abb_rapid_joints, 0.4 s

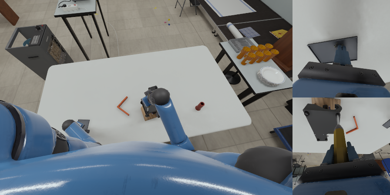R joints -36 0 127 2 -100 -3, 413 33 339, 37 30 -88, -63 78 0, 36. L joints 61 0 72 -2 -64 12, 246 532 17, 4 14 -99, -95 31 1, 2. Torso joints 831. Base. Camera 93 6 977, 46 4 -89, 9 -100 0
T_ROB_R: MoveAbsJ [-35.8,0.0,127.5,1.7,-99.5,-2.7], vmax, fine, tool0;
T_ROB_R: g_MoveTo 36.4;
T_ROB_L: MoveAbsJ [60.7,0.0,71.9,-1.8,-64.4,11.8], vmax, fine, tool0;
T_ROB_L: g_MoveTo 1.6;
Set_torso [830.7];
Set_base [0.0,0.0,0.0];

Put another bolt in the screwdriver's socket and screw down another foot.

T_ROB_R: MoveAbsJ [-35.6,-0.4,126.9,1.9,-98.6,-2.7], vmax, fine, tool0;
T_ROB_R: g_MoveTo 26.5;
T_ROB_L: MoveAbsJ [60.7,-0.4,73.6,-1.8,-65.7,11.8], vmax, fine, tool0;
T_ROB_L: g_MoveTo 0.0;
